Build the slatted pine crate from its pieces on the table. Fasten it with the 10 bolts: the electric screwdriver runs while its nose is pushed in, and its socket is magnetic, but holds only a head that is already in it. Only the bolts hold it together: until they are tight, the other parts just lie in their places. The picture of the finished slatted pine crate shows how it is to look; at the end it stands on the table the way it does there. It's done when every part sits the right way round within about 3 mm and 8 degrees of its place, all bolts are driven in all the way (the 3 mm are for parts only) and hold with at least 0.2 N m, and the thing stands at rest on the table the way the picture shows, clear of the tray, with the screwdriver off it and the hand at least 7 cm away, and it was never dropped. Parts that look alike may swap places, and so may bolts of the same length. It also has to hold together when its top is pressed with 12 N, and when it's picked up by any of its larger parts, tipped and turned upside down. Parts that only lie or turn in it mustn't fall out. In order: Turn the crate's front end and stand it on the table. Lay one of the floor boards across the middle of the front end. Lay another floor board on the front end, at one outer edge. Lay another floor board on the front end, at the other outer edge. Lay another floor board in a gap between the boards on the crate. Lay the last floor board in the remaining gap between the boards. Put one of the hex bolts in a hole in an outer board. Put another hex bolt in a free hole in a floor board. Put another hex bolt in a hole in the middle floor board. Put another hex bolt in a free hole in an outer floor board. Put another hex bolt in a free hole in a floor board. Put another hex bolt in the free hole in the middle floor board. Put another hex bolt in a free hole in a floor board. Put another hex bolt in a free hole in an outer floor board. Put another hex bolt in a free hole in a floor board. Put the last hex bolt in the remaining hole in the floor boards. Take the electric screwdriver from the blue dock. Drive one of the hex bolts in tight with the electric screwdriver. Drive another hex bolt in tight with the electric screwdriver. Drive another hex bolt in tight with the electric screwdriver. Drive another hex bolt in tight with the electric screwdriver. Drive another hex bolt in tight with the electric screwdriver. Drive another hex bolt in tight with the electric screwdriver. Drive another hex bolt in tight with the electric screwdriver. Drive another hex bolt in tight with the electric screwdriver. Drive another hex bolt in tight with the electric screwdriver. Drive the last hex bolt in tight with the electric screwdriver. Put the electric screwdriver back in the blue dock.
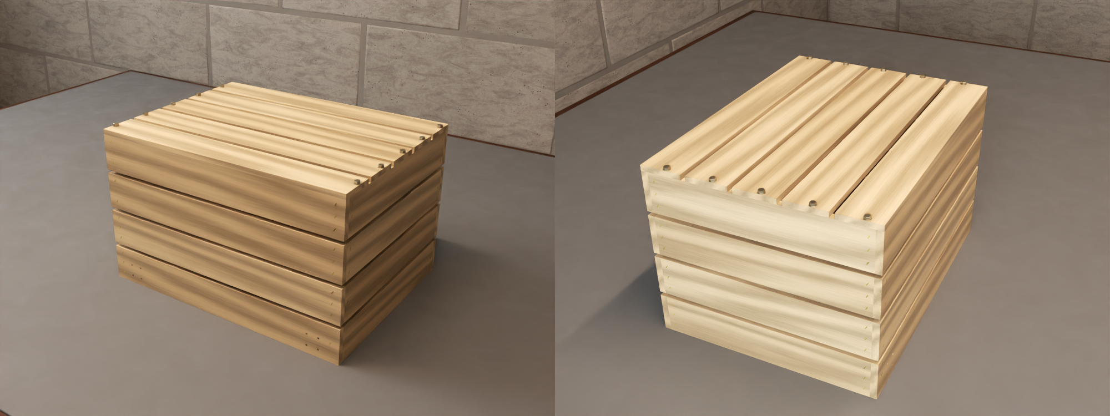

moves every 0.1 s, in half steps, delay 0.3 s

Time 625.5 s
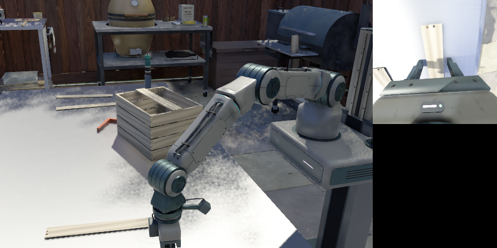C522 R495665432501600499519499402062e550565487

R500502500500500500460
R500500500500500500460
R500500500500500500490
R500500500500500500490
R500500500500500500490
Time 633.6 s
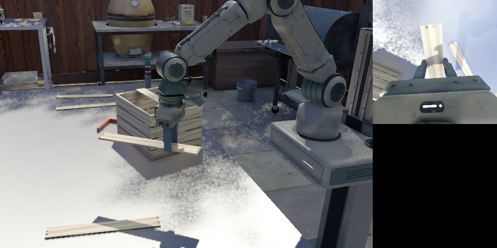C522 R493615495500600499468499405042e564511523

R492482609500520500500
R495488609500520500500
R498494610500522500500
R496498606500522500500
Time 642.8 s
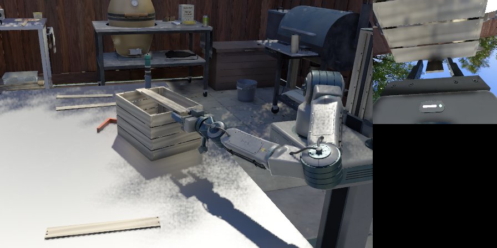C522 R497620576443501582418500443062e591612464

R500500500501500502460
R500500500500500500460
R500500500500500500490
R500500500500500500490
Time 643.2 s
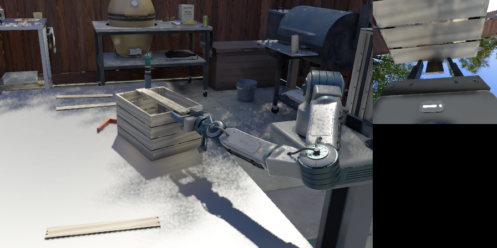C522 R497620577443500582418500443047e590613464

R500500500500500500490
hold
hold
hold
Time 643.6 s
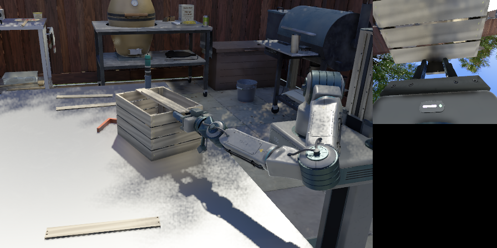C522 R497620577442500582418500442042e591613464

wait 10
R500496500
R501488502
R503476500502500499500
R502464499505500494500
R502458499511500484500
R500460500519500473500
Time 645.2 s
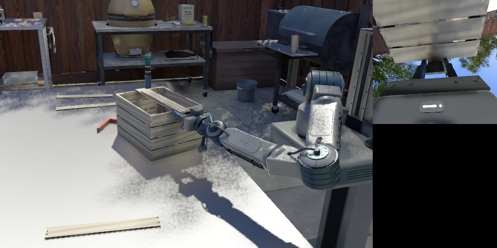C522 R497619577442500582418500442042e590613464

R497468500528500464500
R493476500534500459500
R490484500534500456500
R486490498533500455500
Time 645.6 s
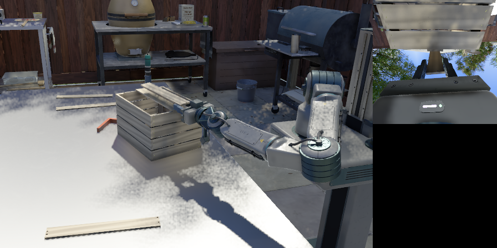C522 R497611577442501582419514443042e589606463

R483494498535500453500
R479498499536500455500
R478500497534500456500
R476502495533500455500
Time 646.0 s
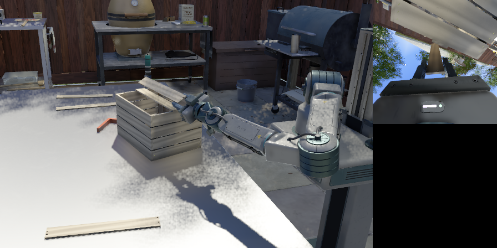C522 R495607577442500582431553451042e588603463

R479502496535500453500e481466502
R480500497535500453500e480464503
R480498497533500455500
R479500499533500455500
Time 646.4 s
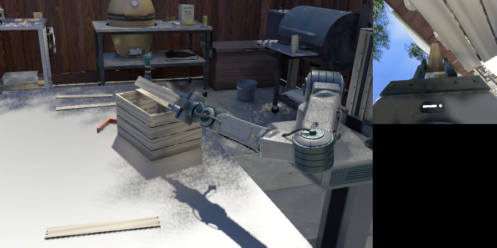C522 R490607576442500582455584468042e584600463

R479500496533500455500
R482498499534500456500
R480498497535500453500
R483498498535500453500
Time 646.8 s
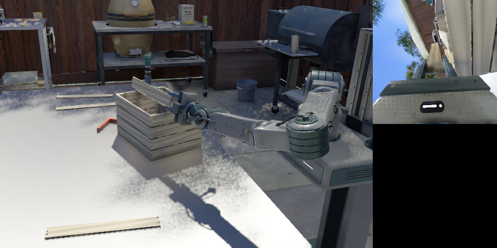C522 R486607576442500582488599491042e579591464

R482500496533500455500
R485500497533500455500
R483498498533500455500
R483498498535498453500
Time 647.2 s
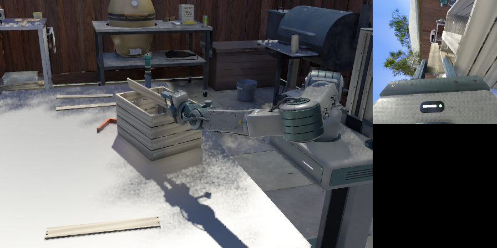C522 R482607575443500582524596516042e575581467

R485500497536500455500
R485502497536500455500
R485502497533500455500
R486504498533500455500
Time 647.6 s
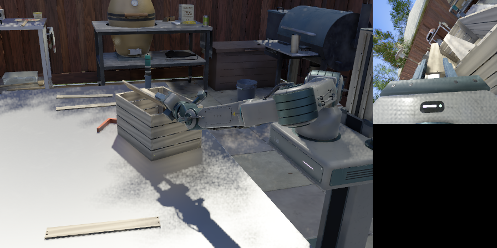C522 R478607575443501582554575538042e571573469

R485504497532500456500
R486506498528500461500
R489508498526498468500
R490510497521498474500
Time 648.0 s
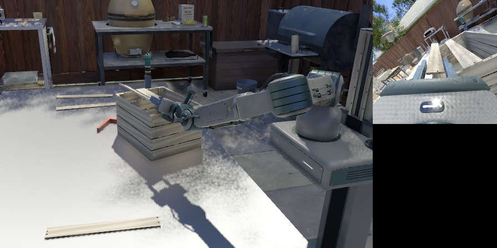C522 R475607574443500582575541552042e567568472

R492514499514500479500
R494520499511500484500
R496522501508500491500
R497518500505500496500
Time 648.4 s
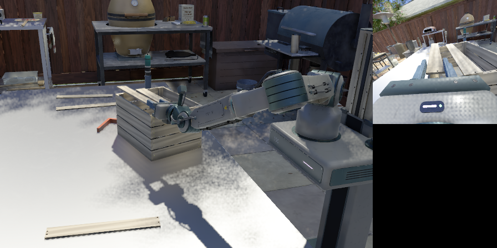C522 R473609574442500582581510558042e565566474

R498512501
R501508502
R500504500
R500502500
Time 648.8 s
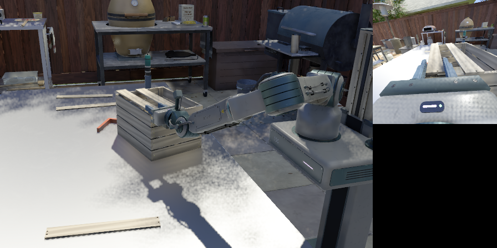C522 R472613574442500582582500558042e563568475

hold
hold
hold
hold
